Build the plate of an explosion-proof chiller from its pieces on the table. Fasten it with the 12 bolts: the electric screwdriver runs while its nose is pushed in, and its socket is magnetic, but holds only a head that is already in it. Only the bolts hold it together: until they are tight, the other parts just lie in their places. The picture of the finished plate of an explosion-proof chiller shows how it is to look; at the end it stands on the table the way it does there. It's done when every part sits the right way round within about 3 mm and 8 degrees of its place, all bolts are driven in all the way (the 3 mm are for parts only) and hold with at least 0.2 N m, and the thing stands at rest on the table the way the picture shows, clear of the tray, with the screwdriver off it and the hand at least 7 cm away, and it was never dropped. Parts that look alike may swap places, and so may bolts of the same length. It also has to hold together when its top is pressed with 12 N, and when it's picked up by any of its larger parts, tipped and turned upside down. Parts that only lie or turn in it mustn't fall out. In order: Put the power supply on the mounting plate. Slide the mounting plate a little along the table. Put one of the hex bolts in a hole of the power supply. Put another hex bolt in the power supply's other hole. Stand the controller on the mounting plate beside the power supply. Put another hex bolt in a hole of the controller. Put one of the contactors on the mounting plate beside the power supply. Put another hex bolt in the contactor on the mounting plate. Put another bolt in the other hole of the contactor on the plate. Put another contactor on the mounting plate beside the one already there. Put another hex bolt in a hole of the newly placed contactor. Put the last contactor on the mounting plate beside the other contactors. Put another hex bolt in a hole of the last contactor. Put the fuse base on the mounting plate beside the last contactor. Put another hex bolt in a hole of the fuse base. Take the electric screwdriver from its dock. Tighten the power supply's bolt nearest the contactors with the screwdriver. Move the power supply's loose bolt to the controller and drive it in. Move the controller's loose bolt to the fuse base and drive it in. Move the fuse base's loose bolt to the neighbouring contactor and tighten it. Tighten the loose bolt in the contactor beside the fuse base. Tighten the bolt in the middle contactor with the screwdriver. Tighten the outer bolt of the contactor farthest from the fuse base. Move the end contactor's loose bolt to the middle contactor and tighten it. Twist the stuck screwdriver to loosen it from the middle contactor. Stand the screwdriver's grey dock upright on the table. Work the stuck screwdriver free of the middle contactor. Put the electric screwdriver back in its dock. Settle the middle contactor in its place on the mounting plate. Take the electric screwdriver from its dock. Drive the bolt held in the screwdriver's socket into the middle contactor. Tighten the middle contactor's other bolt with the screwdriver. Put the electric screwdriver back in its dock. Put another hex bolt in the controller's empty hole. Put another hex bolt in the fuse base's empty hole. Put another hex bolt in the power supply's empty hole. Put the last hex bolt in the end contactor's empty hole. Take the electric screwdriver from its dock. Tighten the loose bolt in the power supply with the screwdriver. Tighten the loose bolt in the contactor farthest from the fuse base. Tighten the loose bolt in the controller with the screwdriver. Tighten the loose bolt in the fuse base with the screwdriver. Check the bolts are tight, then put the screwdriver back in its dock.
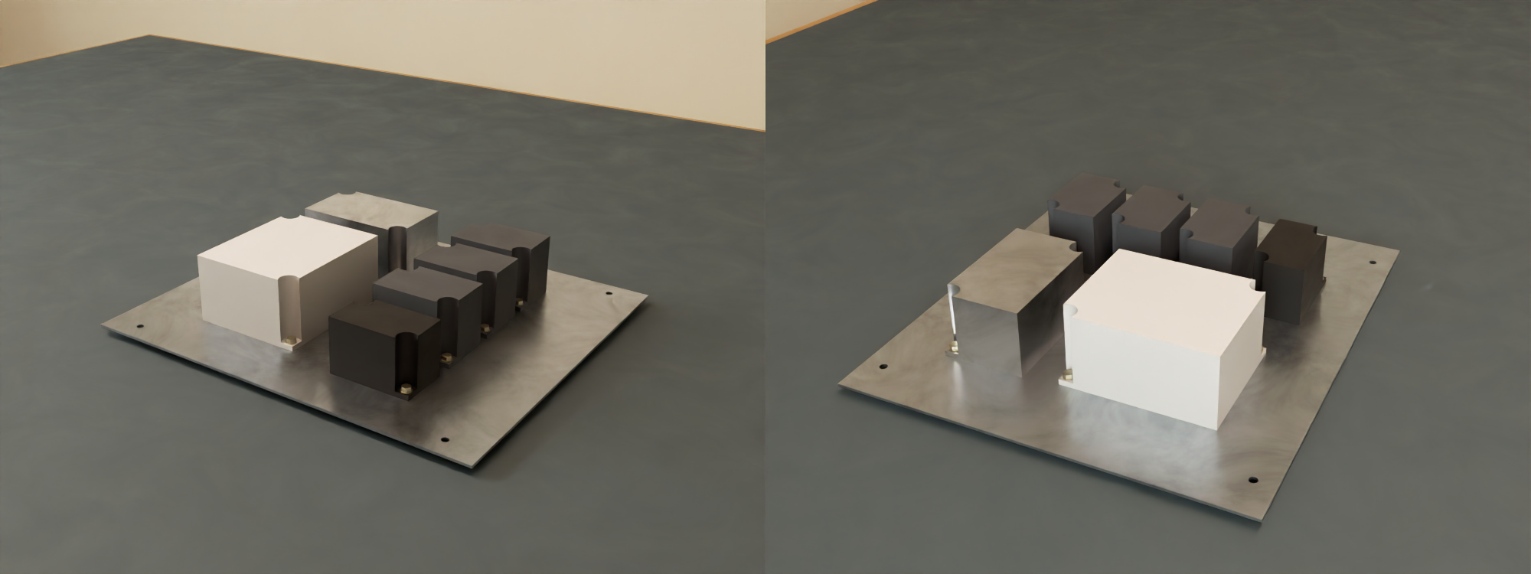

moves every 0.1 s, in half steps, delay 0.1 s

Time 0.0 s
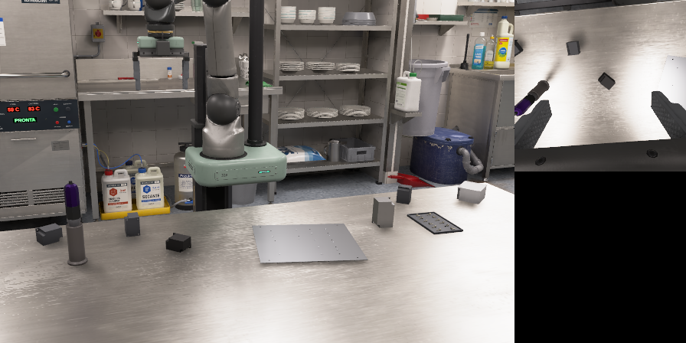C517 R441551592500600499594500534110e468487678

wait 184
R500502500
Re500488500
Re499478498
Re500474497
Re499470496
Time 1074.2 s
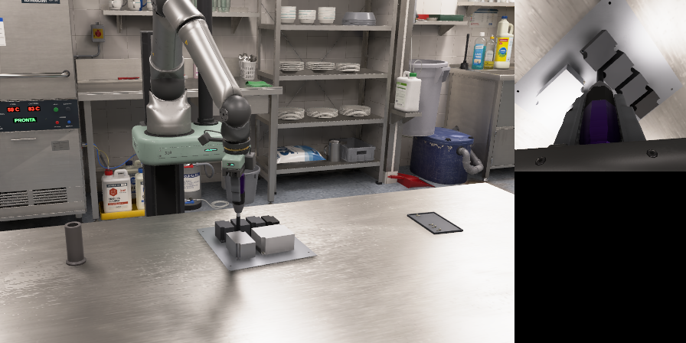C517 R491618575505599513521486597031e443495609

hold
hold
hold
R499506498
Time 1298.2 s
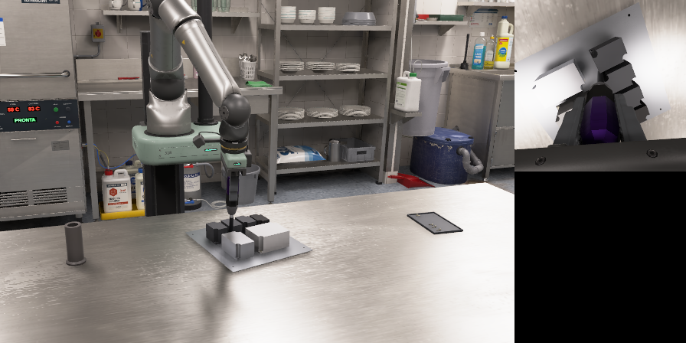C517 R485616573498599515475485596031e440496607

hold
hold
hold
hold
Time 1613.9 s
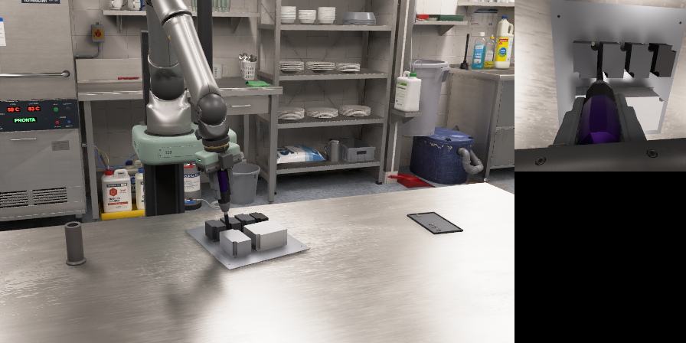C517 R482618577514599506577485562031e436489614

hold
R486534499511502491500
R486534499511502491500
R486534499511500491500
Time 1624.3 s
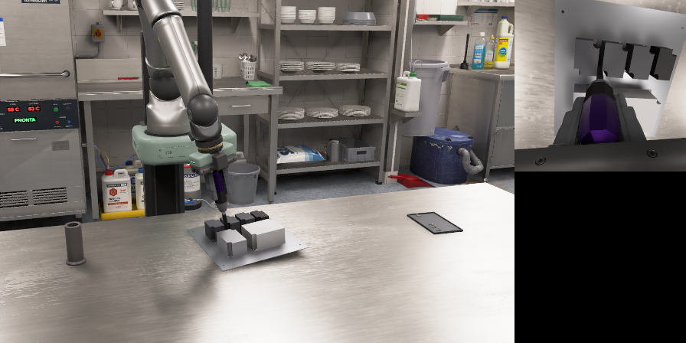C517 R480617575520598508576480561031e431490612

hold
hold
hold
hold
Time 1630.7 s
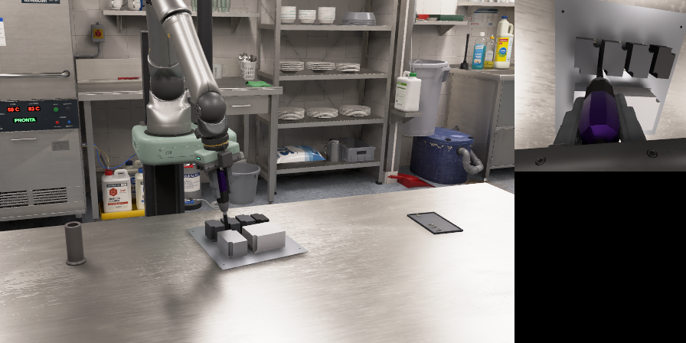C517 R481617576514599505577486562031e436488615

hold
hold
hold
hold
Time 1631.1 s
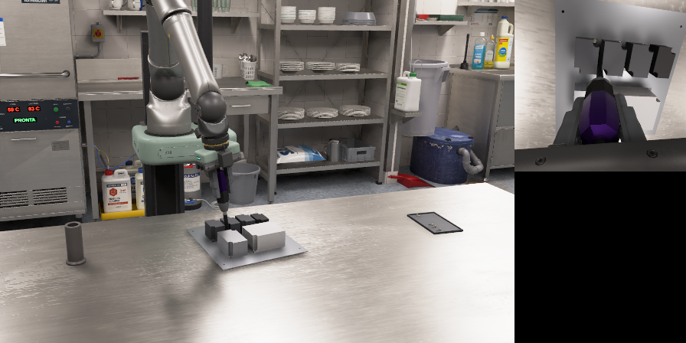C517 R482617576514599505577486562031e436488614

hold
hold
hold
hold
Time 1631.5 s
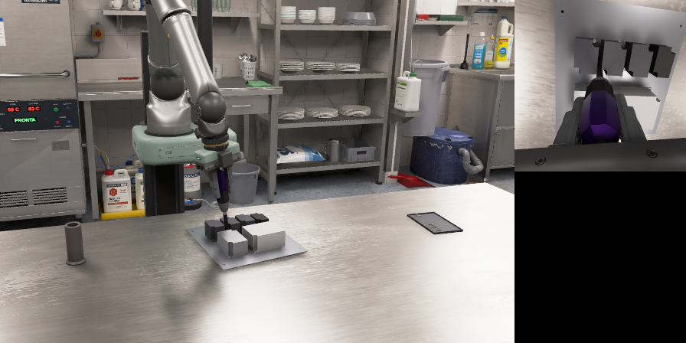C517 R482617576514599505577486562031e436488615

hold
hold
hold
hold
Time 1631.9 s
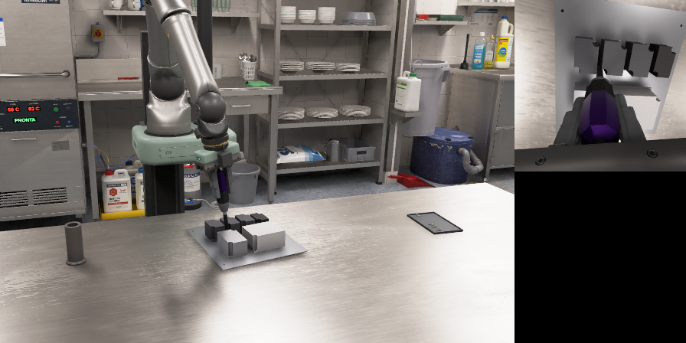C517 R482617576514599505577486562030e436488615

hold
hold
hold
hold
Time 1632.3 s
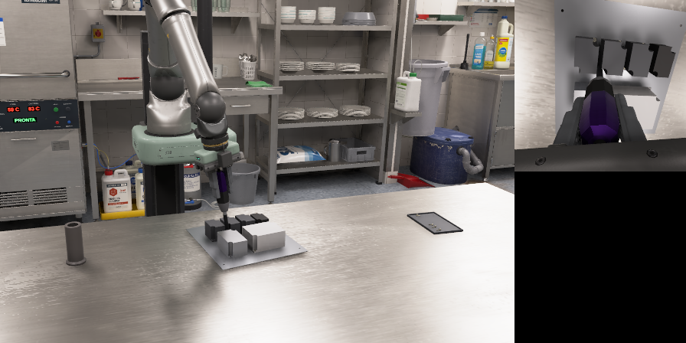C517 R481617576515599505577485562031e436488614

hold
hold
hold
hold
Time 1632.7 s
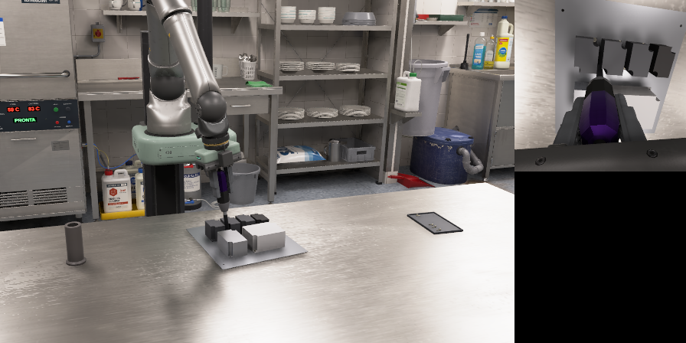C517 R482617576514599504577486562030e436488615

hold
hold
hold
hold
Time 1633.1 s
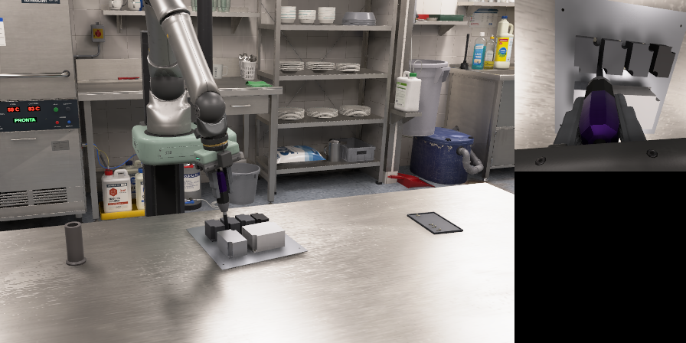C517 R481617576515599505577485562030e435488614

hold
hold
hold
R495508504506500498500
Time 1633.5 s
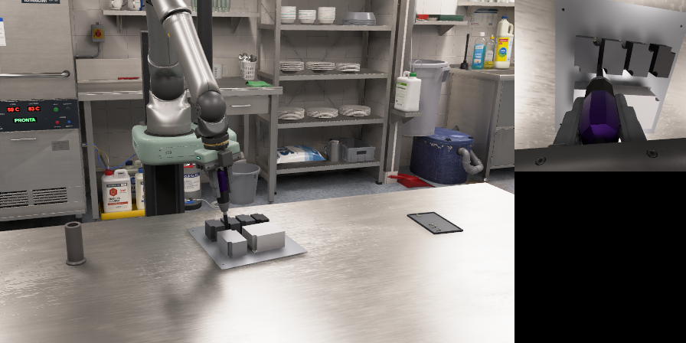C517 R482616576515599504577486562031e436488615

R497508505504500499500
R498508507503500500500
R501508510503500503500
R502510512502500506500
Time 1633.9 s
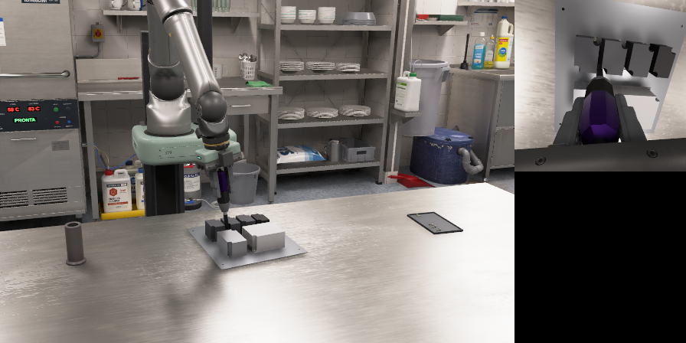C517 R482616576514599503577487562031e437487615

R500506513502500506500
R500506513502500506500
R502506514502500506500
R502508514501500507500
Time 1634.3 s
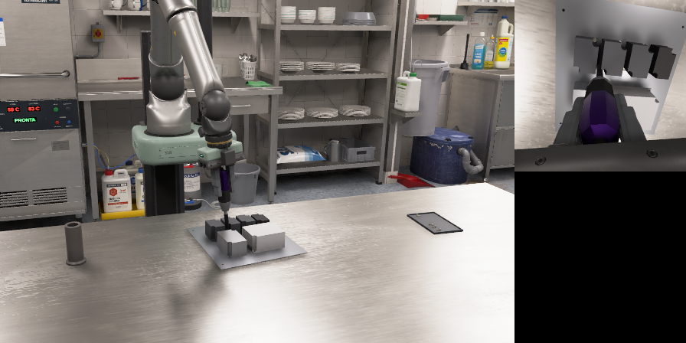C517 R483616577511599501578490562030e440486617

R503506516501498507500
R502508512502498506500
R498508507
R497506505
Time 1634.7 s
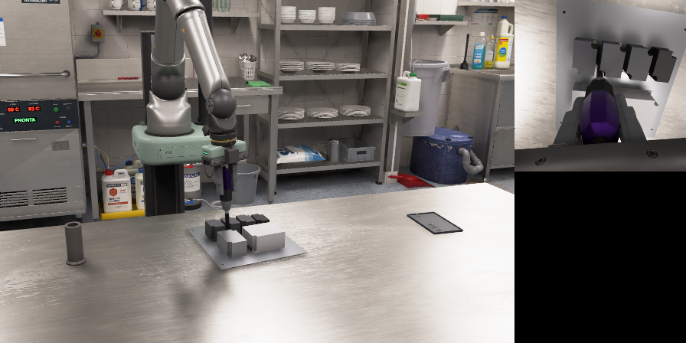C517 R484616579507600498578496562030e444485620

hold
hold
hold
hold
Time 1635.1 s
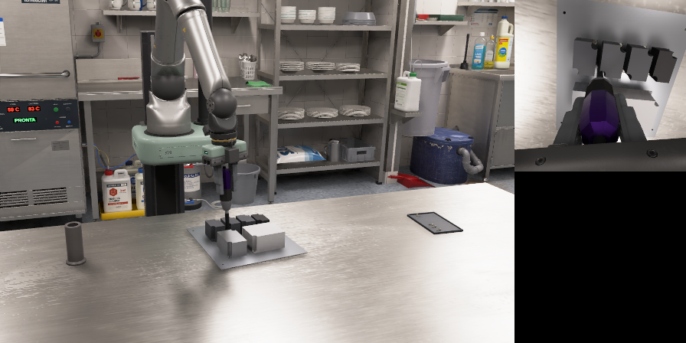C517 R484616579507600497578497562030e445485620

R497508503507500499500
R497510503507500499540
R497510503507500499540
R498508501507500499540
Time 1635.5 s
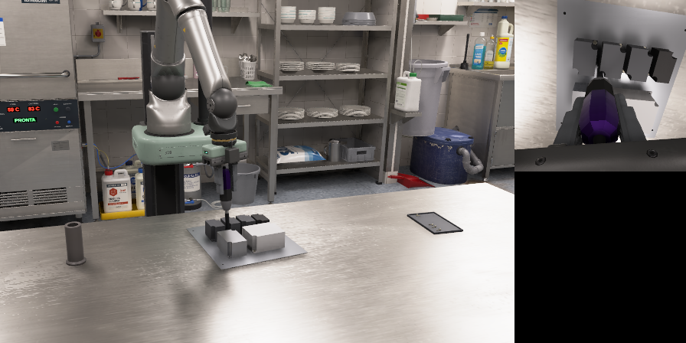C517 R483617580506600498578496562054e445485619

R500500500504500499515
hold
hold
hold
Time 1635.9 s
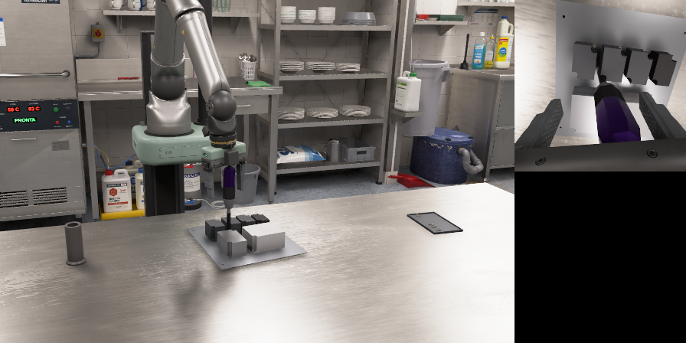C517 R483617580507600500578495562084e444486619

hold
hold
hold
hold
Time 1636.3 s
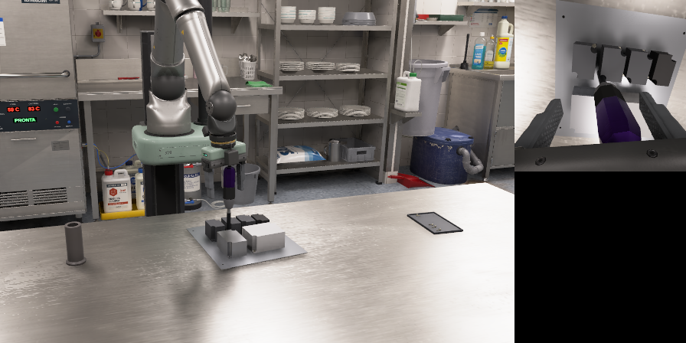C517 R483617580507600501578494562084e444486619

hold
hold
hold
R503500500500500503500
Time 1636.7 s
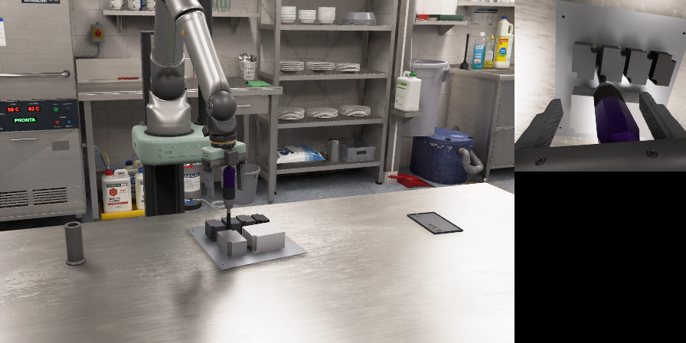C517 R483617580507600501578494562084e444486618

R506500500501500504500
R507500499501500504500
R504500499
R503500500500500503500
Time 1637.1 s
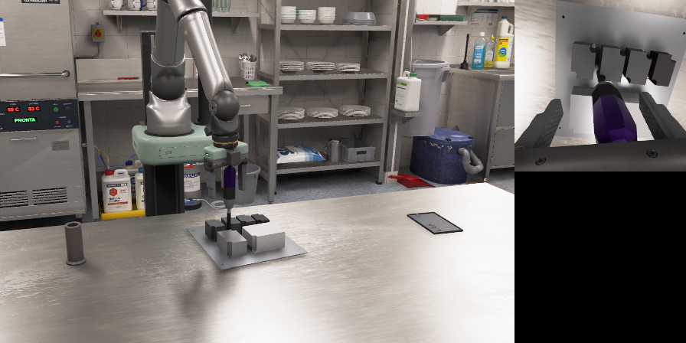C517 R484617579504600501578496562084e446486619

hold
R500500500
hold
hold
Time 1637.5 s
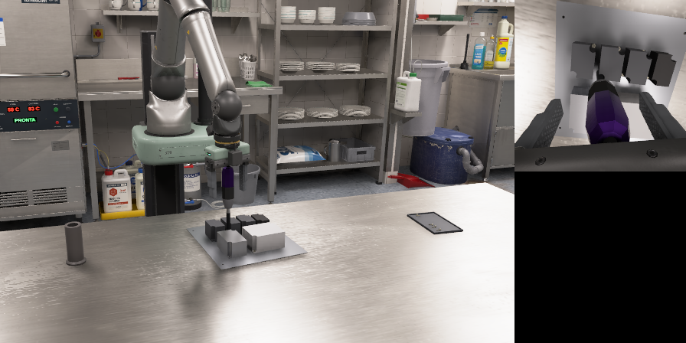C517 R484617580503600501578497562084e447486619

hold
hold
hold
hold
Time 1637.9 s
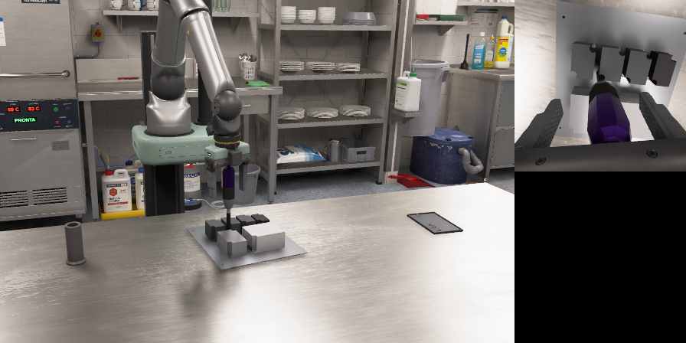C517 R484617580503600501578497562084e447486619

hold
hold
hold
hold
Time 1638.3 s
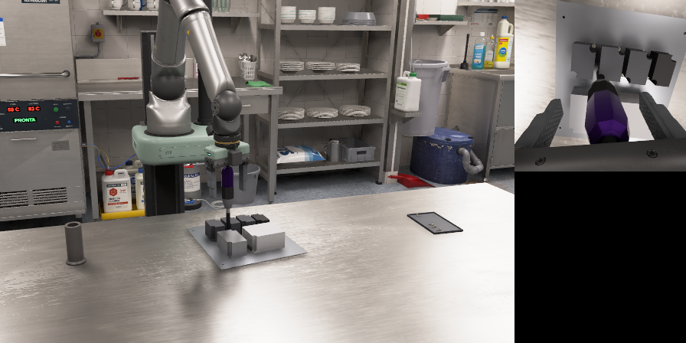C517 R484617580503600501578497562084e447486619

hold
hold
hold
hold
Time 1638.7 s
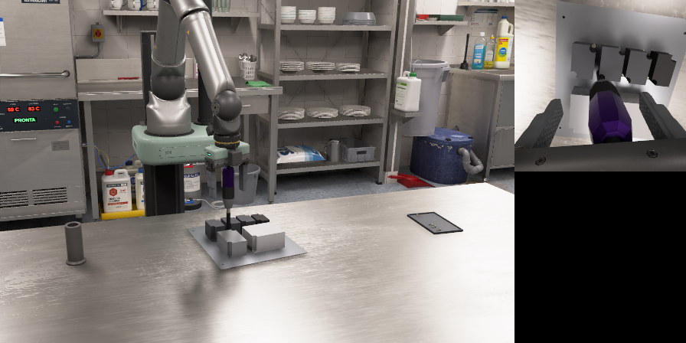C517 R484617580503600501578497562084e447486619

hold
hold
hold
hold
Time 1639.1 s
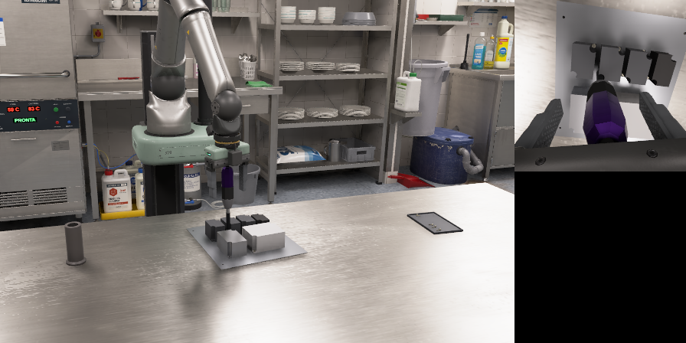C517 R484617580503600501578497562084e447486619

hold
hold
hold
hold
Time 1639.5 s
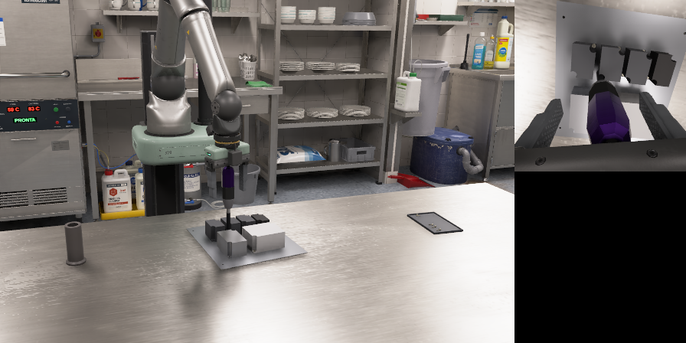C517 R484617580503600501578497562084e447486619

hold
hold
hold
hold
